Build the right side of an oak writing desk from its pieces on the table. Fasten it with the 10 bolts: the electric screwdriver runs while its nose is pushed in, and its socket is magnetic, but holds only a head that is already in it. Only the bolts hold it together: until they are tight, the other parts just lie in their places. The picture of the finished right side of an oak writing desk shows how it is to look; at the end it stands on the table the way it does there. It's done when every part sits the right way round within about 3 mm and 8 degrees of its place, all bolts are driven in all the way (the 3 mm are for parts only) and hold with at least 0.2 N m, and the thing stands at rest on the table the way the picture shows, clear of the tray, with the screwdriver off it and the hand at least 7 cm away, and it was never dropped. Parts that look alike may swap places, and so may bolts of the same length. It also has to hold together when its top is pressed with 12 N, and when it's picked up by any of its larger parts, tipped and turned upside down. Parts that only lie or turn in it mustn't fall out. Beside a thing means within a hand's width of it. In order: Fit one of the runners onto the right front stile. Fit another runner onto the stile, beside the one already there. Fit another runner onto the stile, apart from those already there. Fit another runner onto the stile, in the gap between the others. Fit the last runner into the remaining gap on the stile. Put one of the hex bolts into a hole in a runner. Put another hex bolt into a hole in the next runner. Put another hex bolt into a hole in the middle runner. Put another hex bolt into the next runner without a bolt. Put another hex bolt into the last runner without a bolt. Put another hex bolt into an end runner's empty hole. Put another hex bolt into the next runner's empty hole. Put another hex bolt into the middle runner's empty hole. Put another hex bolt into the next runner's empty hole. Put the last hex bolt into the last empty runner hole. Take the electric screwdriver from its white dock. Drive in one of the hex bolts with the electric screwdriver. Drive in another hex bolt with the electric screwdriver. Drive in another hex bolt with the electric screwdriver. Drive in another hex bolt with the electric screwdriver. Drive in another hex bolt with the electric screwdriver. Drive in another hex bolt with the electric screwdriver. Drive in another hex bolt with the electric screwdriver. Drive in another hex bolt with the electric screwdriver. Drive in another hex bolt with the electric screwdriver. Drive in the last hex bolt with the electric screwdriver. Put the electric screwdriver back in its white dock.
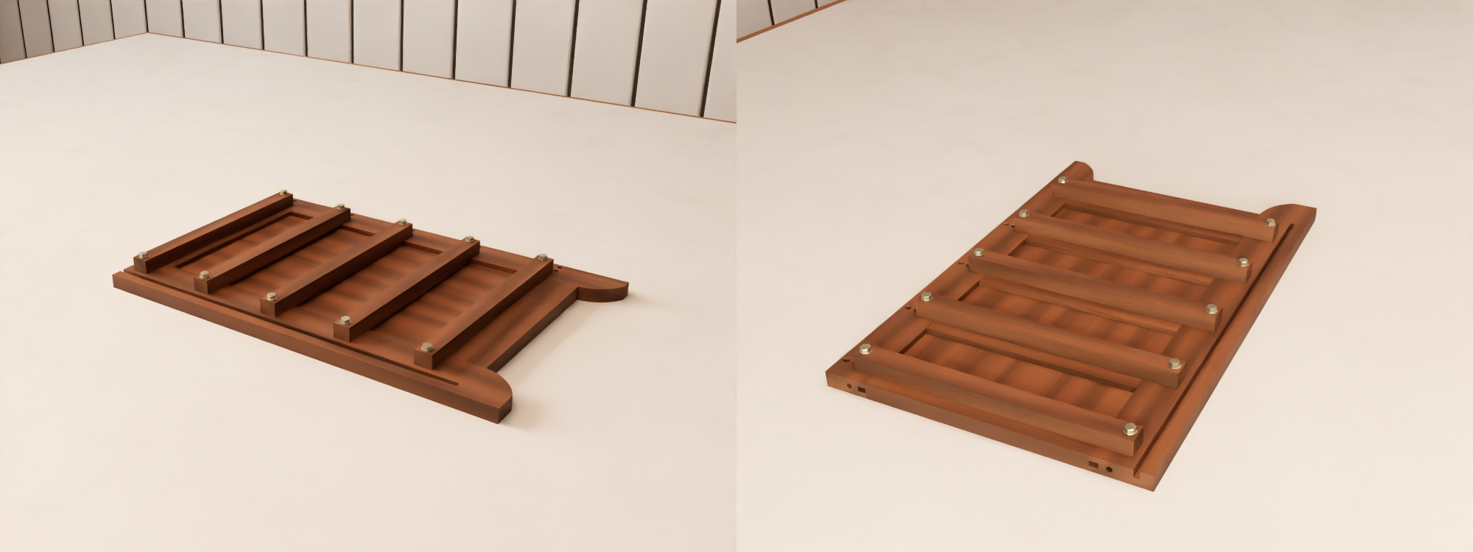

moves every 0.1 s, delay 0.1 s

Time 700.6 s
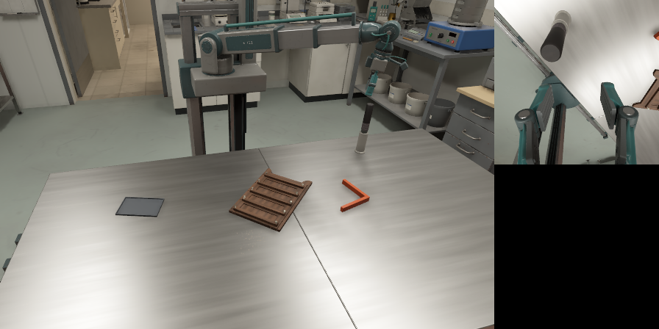C533 R627615569492600503463500407054e609562578

R513508511497515492500
R506508506
R502505502499503498500
hold
hold
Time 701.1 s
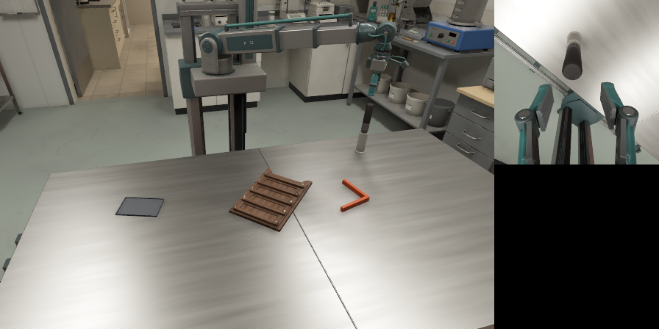C533 R630617572499600500451500413054e607564582

hold
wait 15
R500502501
R501508502
R502516503
R503529503
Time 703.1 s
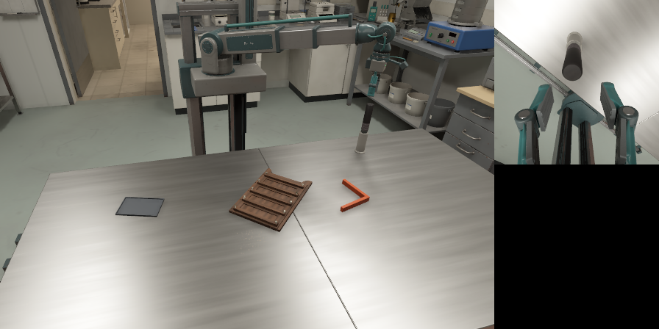C533 R631619572500600500451500413054e608566583

R504539502
R503549502
R502551502
R501550502
R501544502
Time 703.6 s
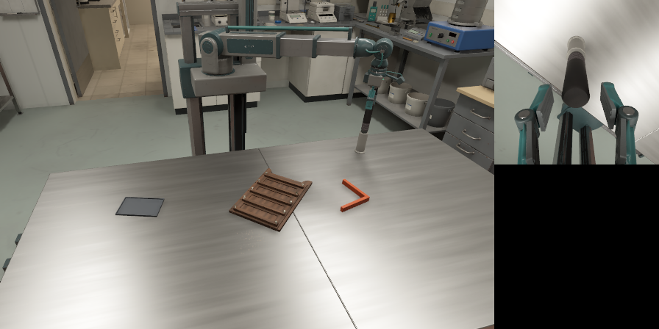C533 R632637573499600500451500413054e608581583

R500535501
R499525501
R499514500
hold
hold
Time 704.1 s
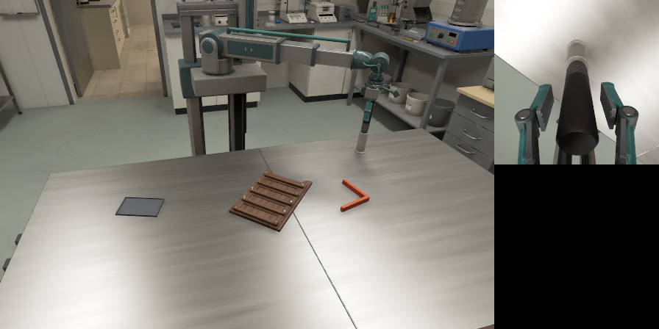C533 R631647573500600500451500413054e608589584

R500500500500500500460
R500500500500500500460
R500500500500500500460
R500500500500500500460
R500500500500500500462
hold
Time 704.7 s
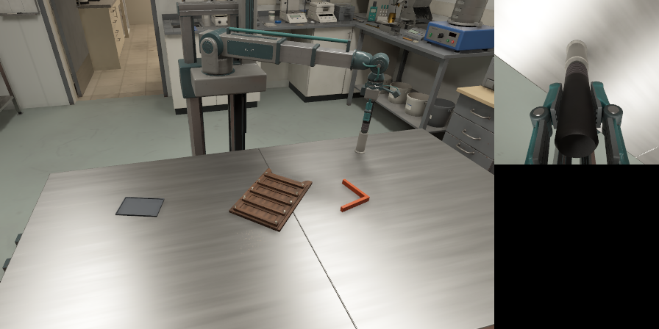C533 R631647573500600500451500413031e608589584

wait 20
R500498500
R500492500
R501481500
R501464501
R501450502
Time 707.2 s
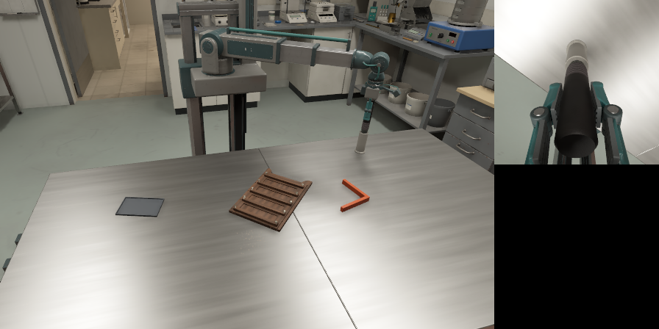C533 R632644573500600500451500413031e608586584

R501441502
R496441500
R488450496
R475462489
R460472482
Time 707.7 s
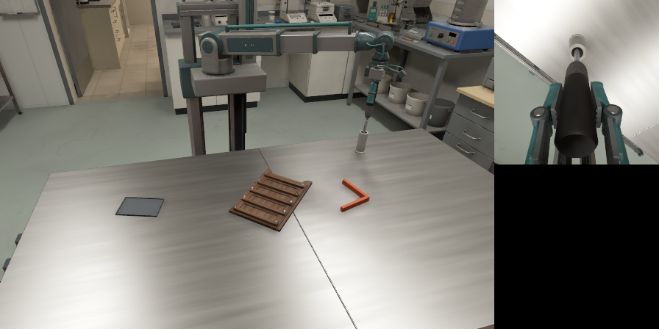C533 R630623573500600500451500413031e606568583

R447480475
R438486470
R434491468
R434495469
R435498470
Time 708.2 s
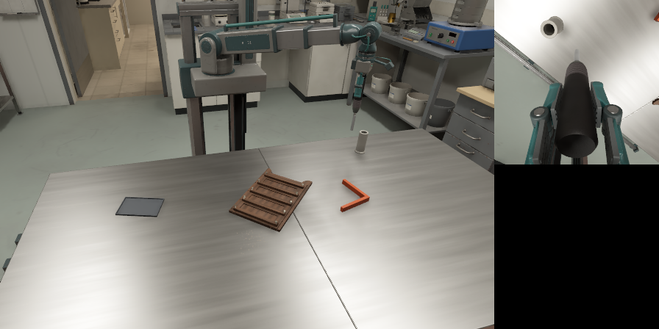C533 R609616563500600501451500413031e584563574

R434501470
R433503469
R432504468
R434504468
R435507469
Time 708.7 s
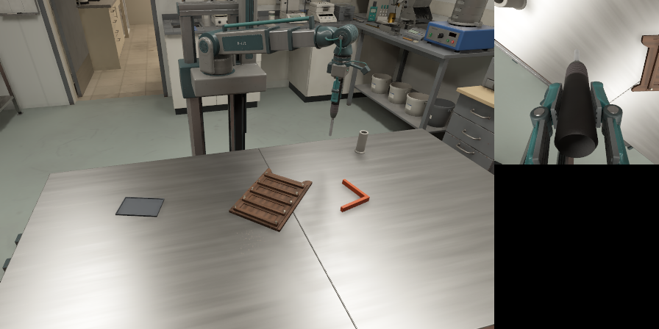C533 R583617550500600501451501413031e560565565

R435509470
R434510471
R433510471
R432511470
R432513469
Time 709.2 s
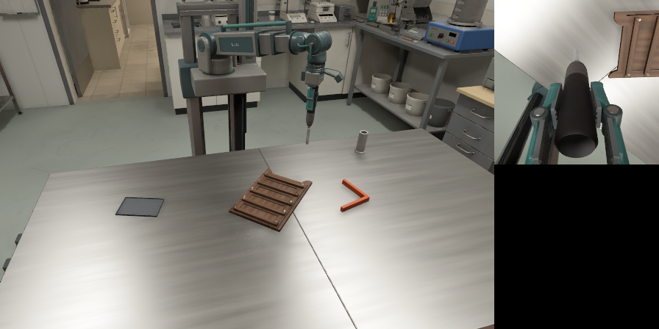C533 R557621538500600501451501413031e537569557

R433515469
R435519470
R437524471
R444527474
R457528480
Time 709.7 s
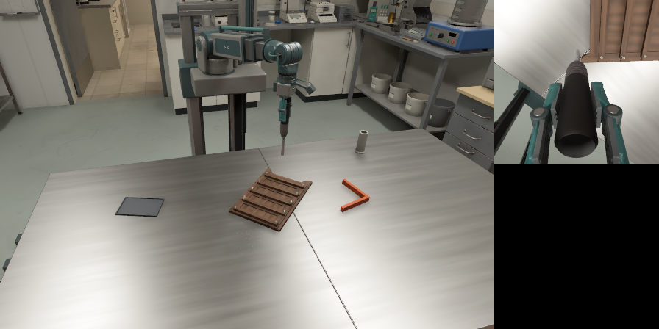C533 R531629526500600501451501413031e516575548

R472524486
R486519493
R494513497
hold
hold
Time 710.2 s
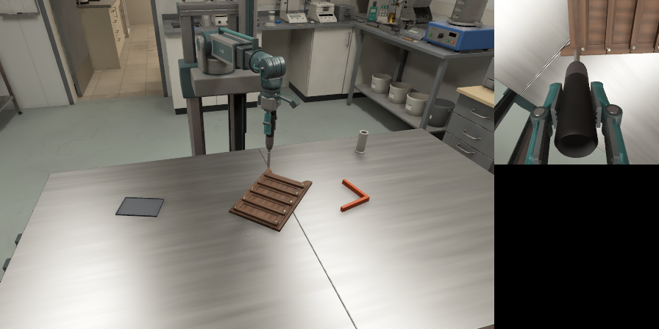C533 R521637522500600500451500413031e510582545

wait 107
R500499499
R499499497
R497500494
R496500493
R496501492
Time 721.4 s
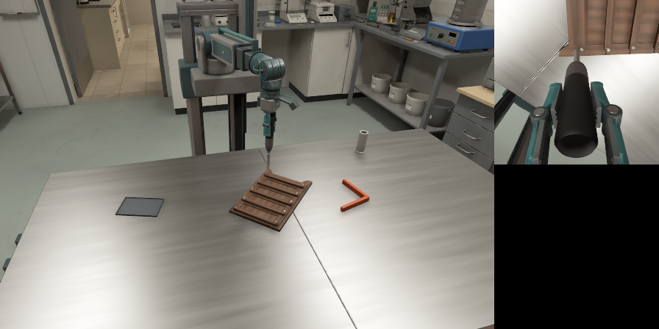C533 R521638521500600500451500413031e510582544

R497502494
R498503496
R499503498
R500503500
R500503500
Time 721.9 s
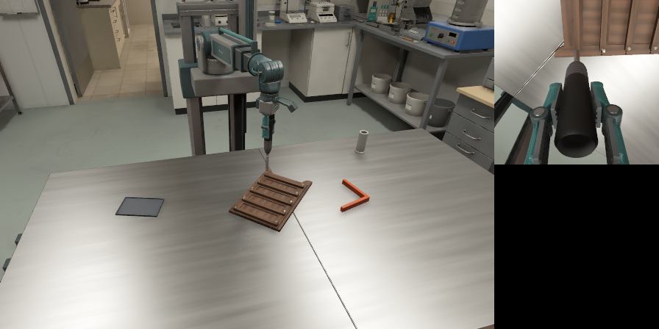C533 R520639519500600500451500413031e509583542

R500503501
R500503500
R500503500
hold
hold
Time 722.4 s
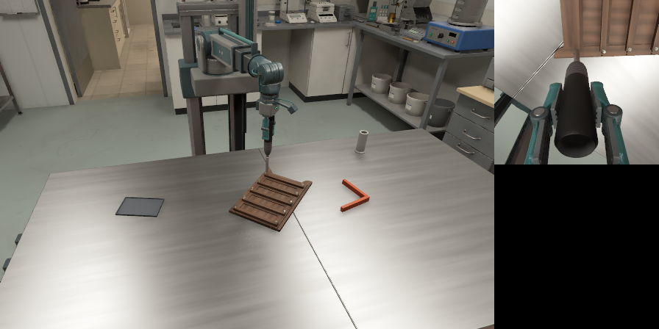C533 R520641519500600500451500413031e509584542

R499500500
R499499501
R498499501
hold
R498499501
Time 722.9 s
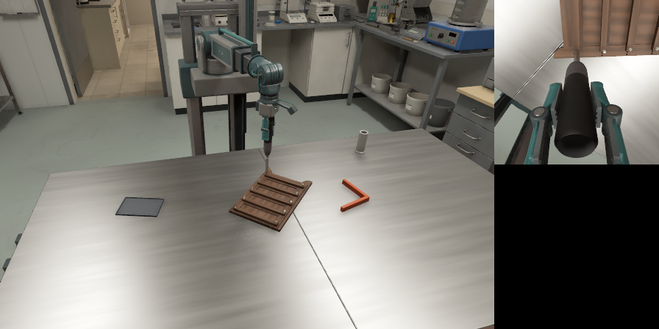C533 R520641519500600500451500413031e509585543

hold
R499500501
hold
R499501500
hold
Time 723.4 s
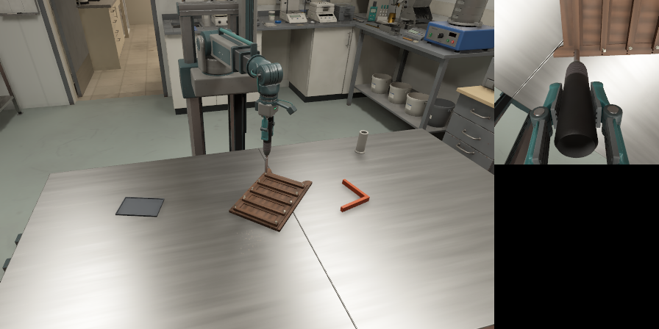C533 R519641519500600500451500413031e509585543

hold
hold
hold
hold
hold
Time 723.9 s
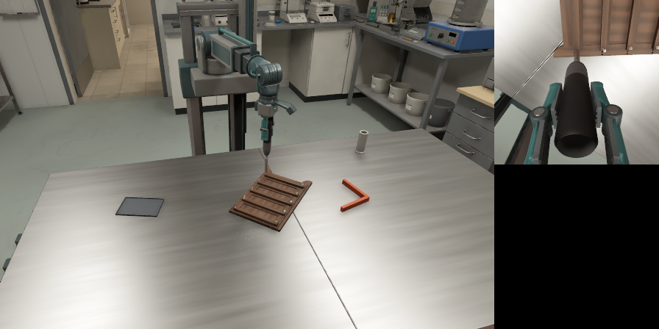C533 R519641519500600500451500413031e508585543

hold
hold
hold
hold
hold
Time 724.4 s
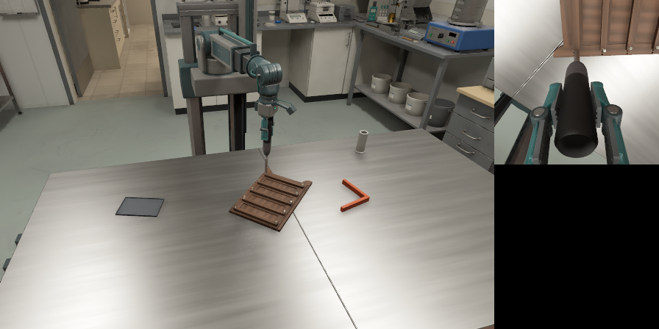C533 R519641519500600500451500413031e508585543

R501501500
R501502500
R501503499
R501504499
R500504499
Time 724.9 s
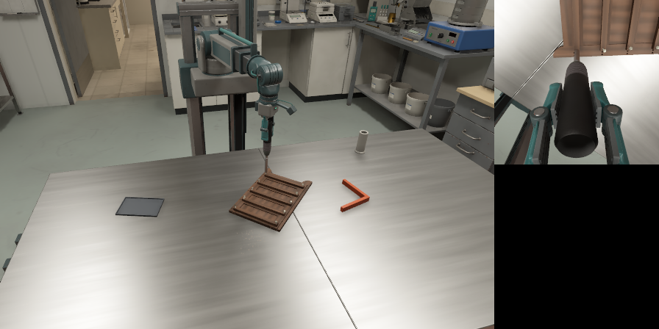C533 R519642519500600500451500413031e509585543

hold
hold
hold
hold
hold
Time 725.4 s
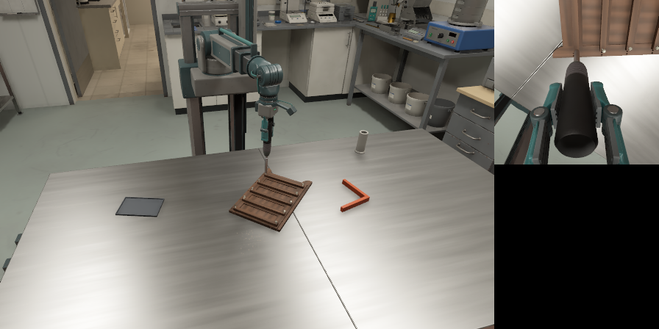C533 R519642519500600500451500413031e509585543

hold
hold
hold
hold
hold
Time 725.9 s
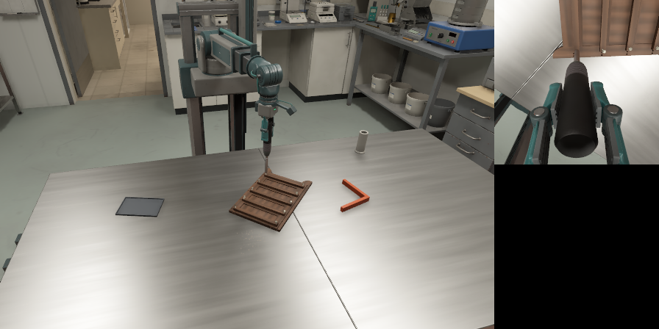C533 R519642519500600500451500413031e508585543

hold
hold
hold
R500502501
hold
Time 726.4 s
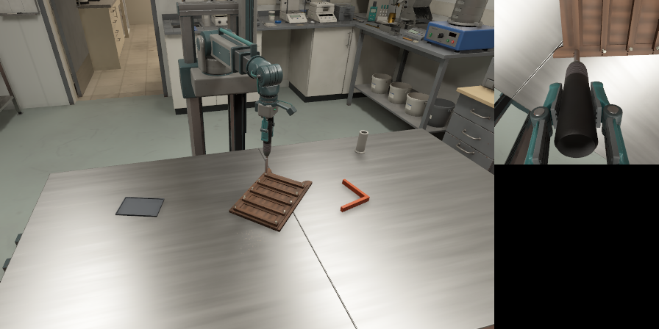C533 R519642519500600500451500413031e509585543

hold
R500501500
hold
hold
hold
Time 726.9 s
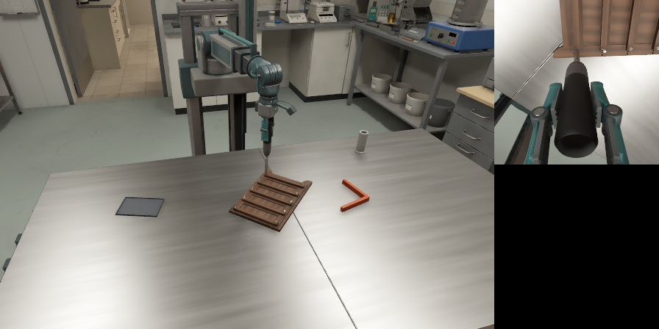C533 R519642519500600500451500413031e508585543

R500502500
R500503500
hold
R500503500
R500503500
hold
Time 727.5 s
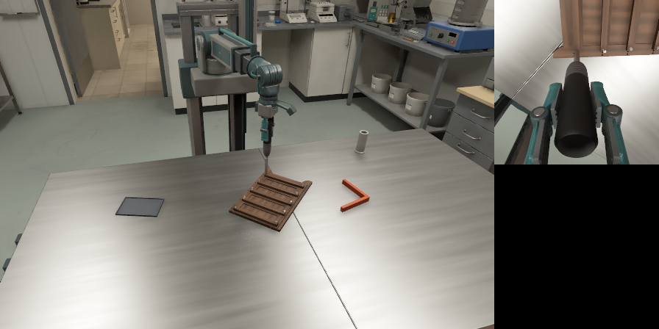C533 R519642519500600500451500413031e508586543

R501504500
hold
R501503499
hold
R501503500
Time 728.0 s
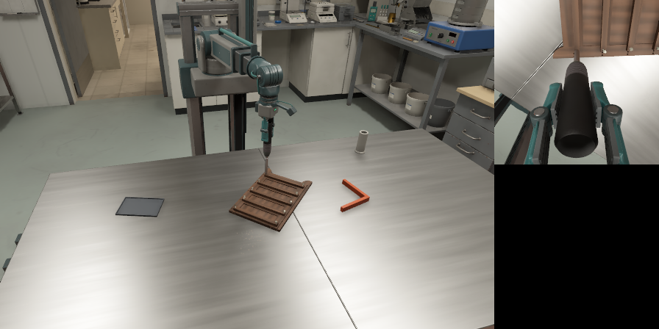C533 R519643519500600500451500413031e509586543

R500503500
hold
hold
hold
R500503500
